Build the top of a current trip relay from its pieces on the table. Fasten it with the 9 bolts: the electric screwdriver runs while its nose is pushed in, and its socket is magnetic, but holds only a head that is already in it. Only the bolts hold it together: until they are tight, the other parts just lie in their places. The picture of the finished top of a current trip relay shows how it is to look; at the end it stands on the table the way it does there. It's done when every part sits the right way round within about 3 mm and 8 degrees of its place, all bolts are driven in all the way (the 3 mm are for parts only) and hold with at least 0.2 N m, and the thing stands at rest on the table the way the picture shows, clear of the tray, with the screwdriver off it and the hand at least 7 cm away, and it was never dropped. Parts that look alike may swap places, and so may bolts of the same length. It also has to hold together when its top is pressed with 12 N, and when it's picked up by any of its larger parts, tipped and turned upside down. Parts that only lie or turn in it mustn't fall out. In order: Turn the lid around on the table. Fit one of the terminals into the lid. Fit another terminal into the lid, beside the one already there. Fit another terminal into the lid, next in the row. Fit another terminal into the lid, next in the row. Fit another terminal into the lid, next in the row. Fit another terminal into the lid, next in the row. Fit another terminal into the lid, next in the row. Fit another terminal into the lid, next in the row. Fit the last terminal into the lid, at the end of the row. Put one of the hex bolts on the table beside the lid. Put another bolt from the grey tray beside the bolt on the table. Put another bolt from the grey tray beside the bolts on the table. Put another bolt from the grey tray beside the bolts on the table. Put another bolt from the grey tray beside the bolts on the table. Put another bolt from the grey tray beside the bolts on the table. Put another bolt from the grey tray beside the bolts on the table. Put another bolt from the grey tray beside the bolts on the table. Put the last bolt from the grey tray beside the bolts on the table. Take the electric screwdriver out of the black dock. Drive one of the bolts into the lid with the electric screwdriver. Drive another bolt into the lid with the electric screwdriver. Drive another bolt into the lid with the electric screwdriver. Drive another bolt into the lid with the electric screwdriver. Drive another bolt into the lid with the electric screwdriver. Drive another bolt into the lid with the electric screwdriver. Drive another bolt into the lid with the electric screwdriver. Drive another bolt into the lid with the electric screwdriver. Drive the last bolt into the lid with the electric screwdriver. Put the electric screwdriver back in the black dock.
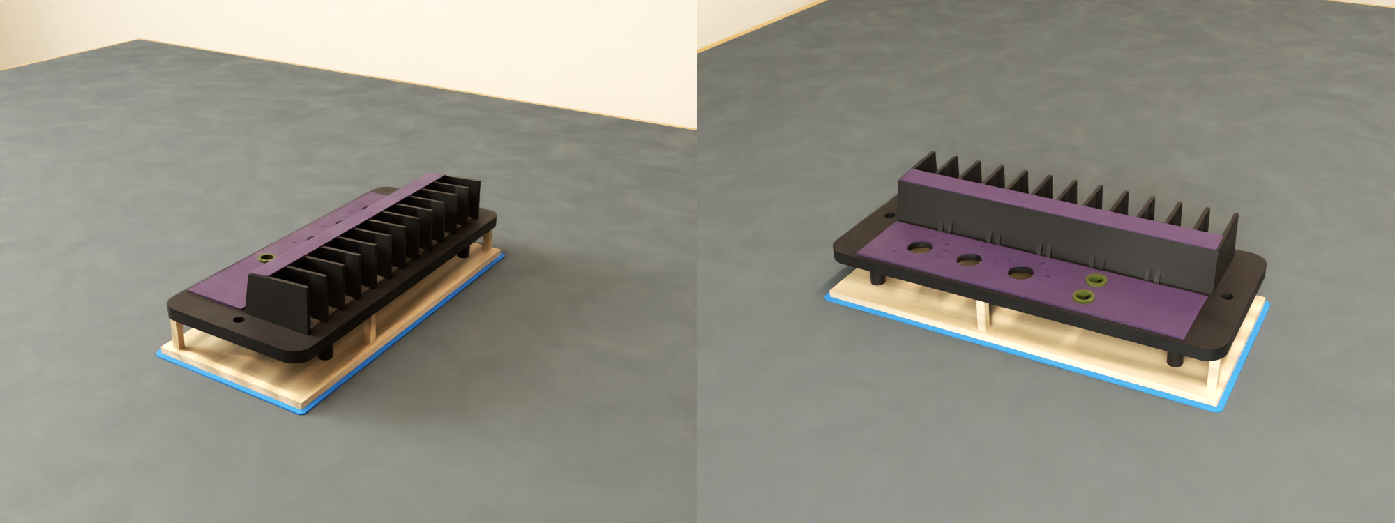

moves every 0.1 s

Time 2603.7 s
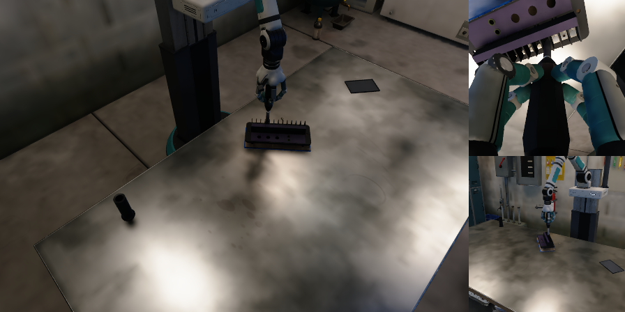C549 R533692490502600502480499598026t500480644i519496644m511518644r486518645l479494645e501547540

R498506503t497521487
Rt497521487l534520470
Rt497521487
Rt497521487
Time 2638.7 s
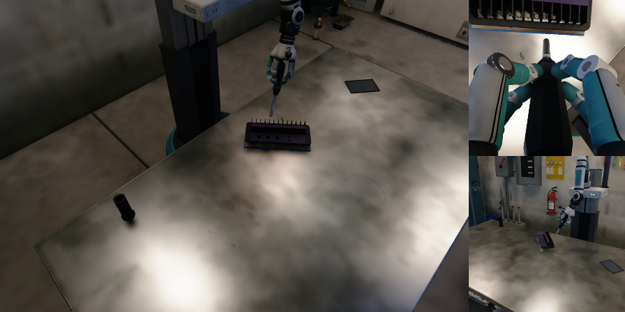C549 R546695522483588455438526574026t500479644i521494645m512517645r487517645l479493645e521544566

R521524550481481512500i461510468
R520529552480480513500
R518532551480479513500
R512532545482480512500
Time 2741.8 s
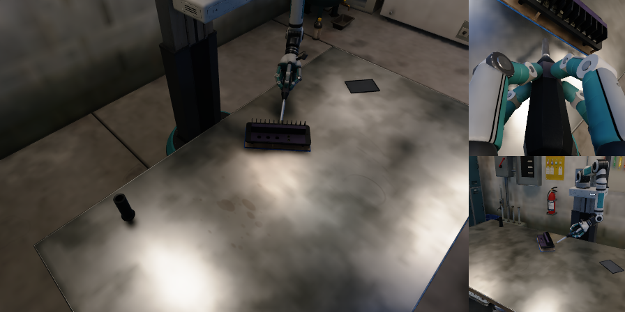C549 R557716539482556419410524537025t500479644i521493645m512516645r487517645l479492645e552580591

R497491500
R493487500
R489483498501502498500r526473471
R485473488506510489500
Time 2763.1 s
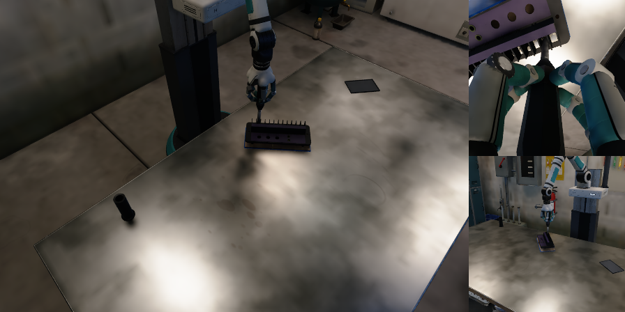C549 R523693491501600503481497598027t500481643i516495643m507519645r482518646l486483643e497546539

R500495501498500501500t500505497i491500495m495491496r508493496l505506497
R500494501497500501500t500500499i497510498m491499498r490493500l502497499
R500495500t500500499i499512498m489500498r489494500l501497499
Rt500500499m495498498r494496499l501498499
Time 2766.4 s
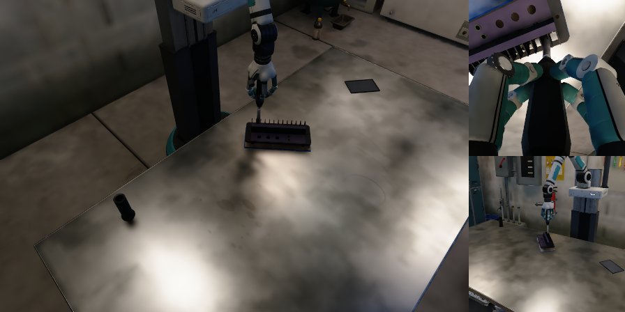C549 R524689492500600500481500598027t500479645i519493644m512517644r487519645l480493645e496542543

hold
hold
hold
hold
Rt500527481m480469472
Rr521467470
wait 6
Rm481469472
hold
hold
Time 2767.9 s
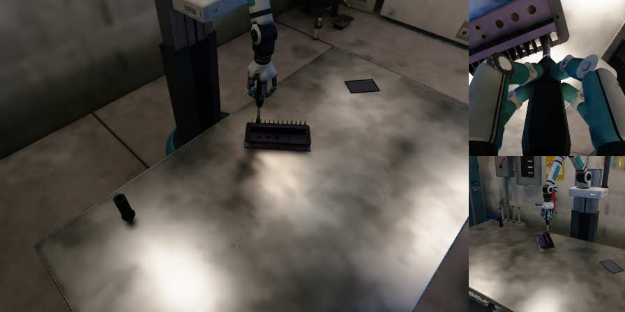C549 R524689492500600500481500598027t500479644i519493644m512517644r487519645l480493645e496542543

hold
Rr520466470
Ri467513474
Rl536513470
Rr520466469
hold
hold
hold
Rm481469473
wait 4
Ri468513474
hold
hold
Rr519465469
hold
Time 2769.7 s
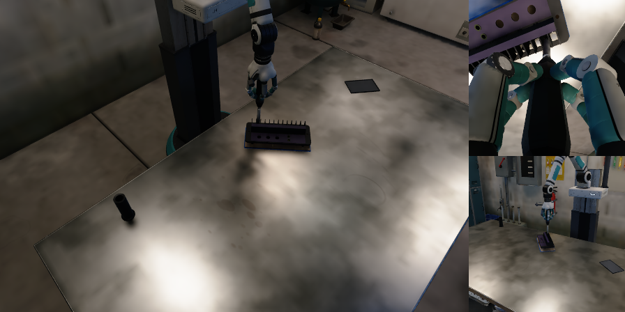C549 R524689492500600500481500598027t500479644i519493644m512518644r487518645l480493645e496542543

hold
Rm482469473
Ri468513475
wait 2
R499497502
R500496503t499528480
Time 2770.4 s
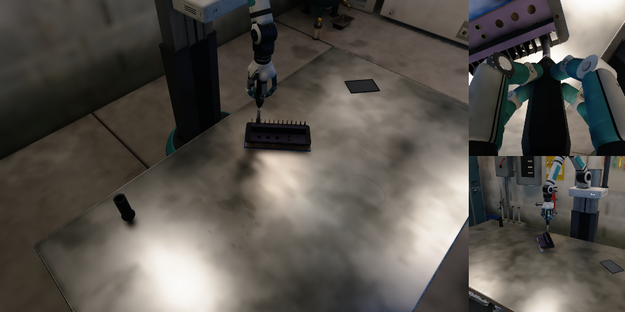C549 R524689492500600500481500598027t500479644i519494644m512518644r486518645l480493645e496542543

R501494511497500500500t499528480
R502493526490500501500t499528480r520465468l536513469
R503492533487499502500t499528480m482468473
R504493528489499501500t499528480
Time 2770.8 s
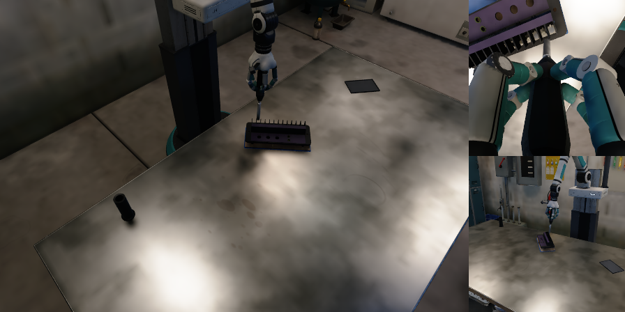C549 R525686502498599487480513597027t500479644i519494644m512518644r487518645l480493645e497537551

R504496519491500501500t499528480
R503497515492500501500t499528480
R502497516492500501500t499528480m483468473
R502496516492500501500t499528480
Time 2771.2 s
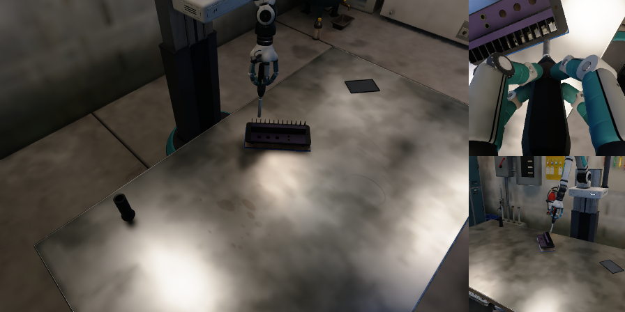C549 R526685507497597476480523595027t500479644i519494644m512518644r487518645l480493645e499533558

R503497516492500501500t499528480
R504498515492500501500t499528480
R503498511494500500500t499528480
Rt499528480
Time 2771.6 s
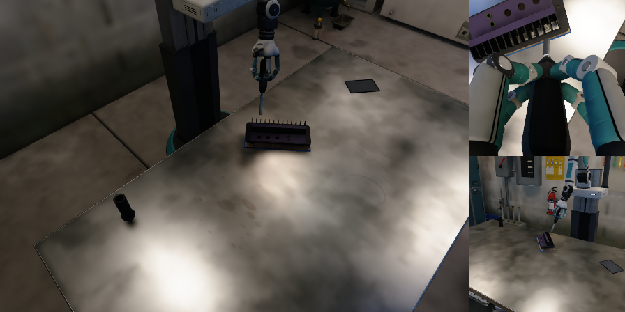C549 R528685513497594465479533592027t500479644i519494644m512518644r487518645l480493645e501532562

Rt499528480
Rt499528480
Rt499528480
Rt499528480r519465468
Rt499528480
Rt499528480i469513476
Rt499528480
Rt499528480
Rt499528480
Rt499528480
Rt499528480
Rt499528480
Rt499528480
Rt499528480m484468474
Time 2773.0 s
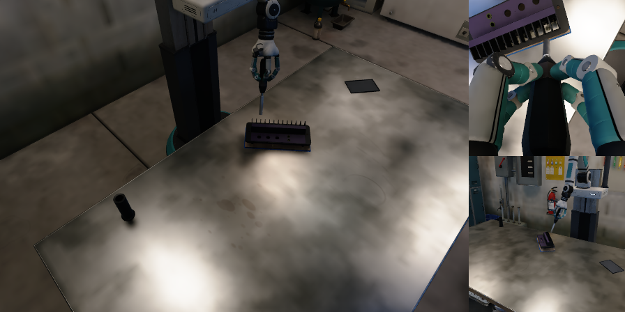C549 R528685513497594466479533592027t500479644i519494644m512518644r487518645l480493645e501532563

Rt499528479
Rt499528479r519464467
Rt499528480l536513469
Rt499528480
Rt499528480
Rt499528480
Rt499528480
Rt499528480
Rt499528480
Rt499528480
Rt499528480
Rt499528480
Rt499528480
Rt499528480
Rt499528480i469513477
Rt499528480
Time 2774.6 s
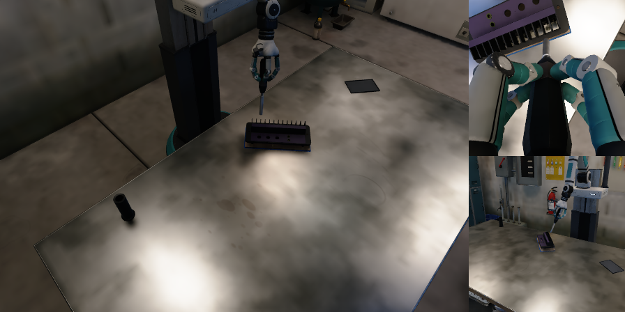C549 R528685513497594466479533592027t500479644i519494644m512517644r487518645l480493645e501532563

R502495501t499528480
R505490501501500500500t499528480
R510483503502500499500t499528480
R513477505504500499500t499528480
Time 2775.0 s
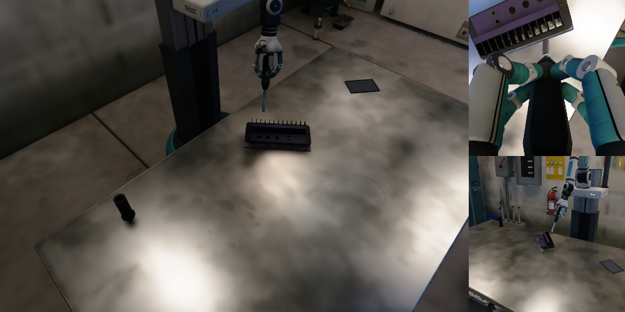C549 R531680514497595467480531593027t500479644i519493644m512517644r487518645l480493644e500531565

R516472505504500499500t499528480
R518468505505500499500t499528480
R520466504506500498500t499528480
R520468504506500498500t499528480
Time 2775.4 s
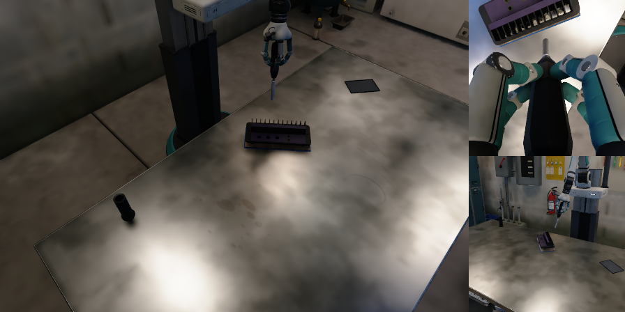C549 R538669516498596474480525595027t500479644i519493644m512517644r487518645l480494644e495526572

R518472504505500499500t499528480r519464466
R513479503t499528480i469514476l537512469
R507486501502500499500t499528480
R501493500t499528480
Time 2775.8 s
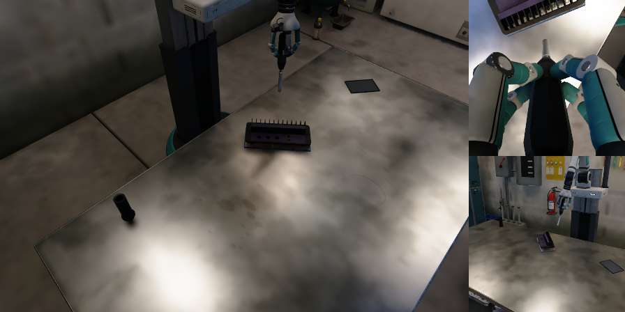C549 R545660517500598479480521596027t500479644i519493644m513517644r487518645l480494644e492524576

Rt499528480
R498498500t499528480
Rt499528480
Rt499528480
Rt499528480m482469474
Rt499528480l537511470
Rt499528480
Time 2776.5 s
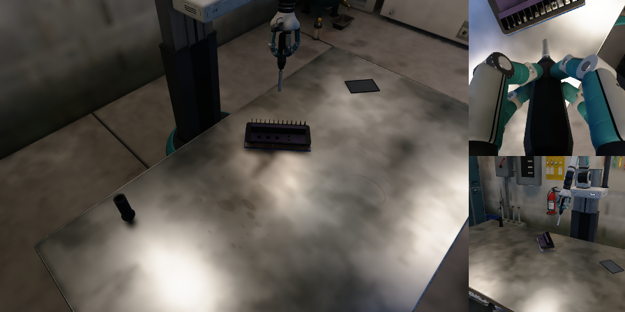C549 R544660517500598479480520596027t500479644i519493644m513517644r487518645l480493644e492524576

Rt499528480
Rt499528480
Rt499528480i469515476
Rt499528480
Rt499528480
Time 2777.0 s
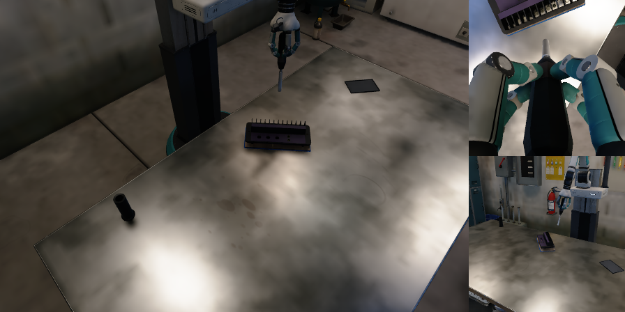C549 R544660517500598479480520596027t500479644i520493644m512517644r487518645l480493644e492524576

Rt498528480
Rt498528480
Rt498528480
Rt498528480
Rt498528480
Rt498528480
Rt498528480
Rt498528480
Rt498528480
Rt498528480
Rt498528480
Rt498528480
Rt498528480
Rt498528480
Rt498528480
Rt498528480
Rt498528480
Rt498528480
Rt498528480
Rt498528480
Rt498528480i470515476r520464466
Rt498528480
Rt498528480
Rt498528480
Rt498528480
Rt498528480
Rt498528480
Rt498528480
Rt498528480
Rt498528480
R500500500t498528480
R503504500499500500500t498528480
R508510499498500501500t498528480
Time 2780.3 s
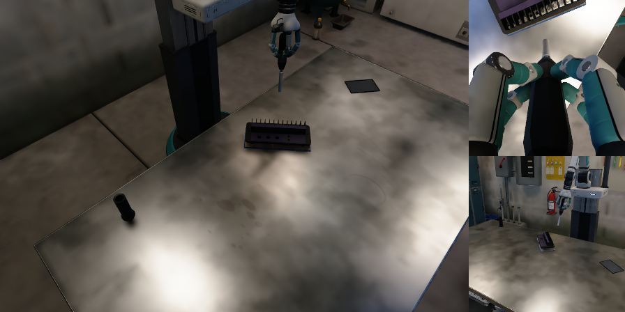C549 R545661517500598479480521596027t500479644i520494644m512517644r487518645l480493644e493525575

R515516497496500501500t498528480l537511470
R521521495495500501500t498528480
R525524495495500501500t498528480
R526525495494500501500t498528480
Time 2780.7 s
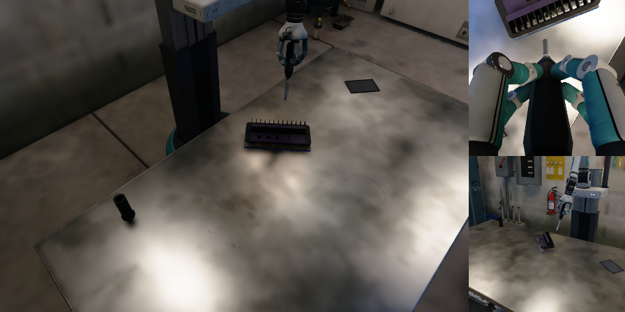C549 R554670515497596473480526594027t500479644i520494644m512517644r487518645l480493644e504530570

R526525494494500500500t498528480
R525525494494500500500t498528480
R524524494495500501500t498528480
R520520496495500501500t498528480
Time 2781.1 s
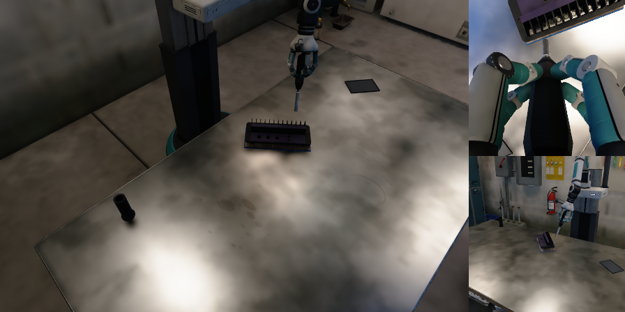C549 R565682512496594465480534592027t500479644i520494644m512517644r487518645l480493644e517540566

R514514497496500500500t498528480
R507507499t498528480
R503502499t498528480
Rt498528480
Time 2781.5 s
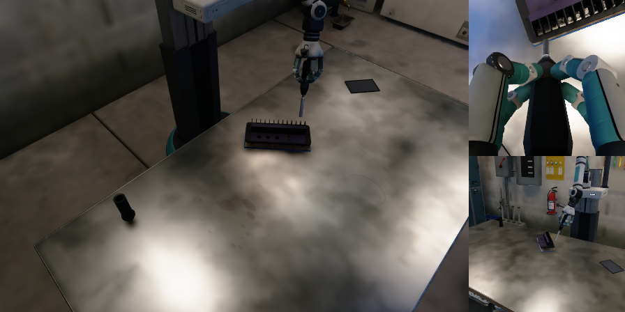C549 R570687512496592462480537591027t500479644i520494644m512517644r487518645l480493644e522545565

Rt498528480
Rt498528480
Rt498528480
Rt498528480
Rt498528480
Rt498528480
Rt498528479
Rt498528479
Rt498528479
Rt498528480
Rt498528480
Rt498528480
Rt498528480
Rt498528480i470514477
Rt498528480r520464465
Rt498528480
Rt498528480
Rt498528480
Rt498528480
Rt498528480
Rt498528480
Rt498528480
Rt498528480
Rt498528480
Rt498528480
Rt498528480
Rt498528480
Rt498528480
Rt498528480
Rt498528480
Rt498528480
Rt498528480
Rt498528480
Rt498528480
Rt498528480
Rt498528480
Rt498528480
Rt498528480
Rt498528480
Rt498528480
Rt498528480
Rt498528480
Rt498528480
Rt498528480
Rt498528480
Rt498528480m483469475
Rt498528480
Rt498528480
Rt498528480
Rt498528480
Rt498528480
Rt498528480
Rt498528480
Rt498528480
Rt498528480
Rt498528480
Rt498528480
Rt498528480
Rt498528480
Rt498528480
Rt498528480
Rt498528480
Rt498528480
Rt498528480
R498497501t498528480l537511471
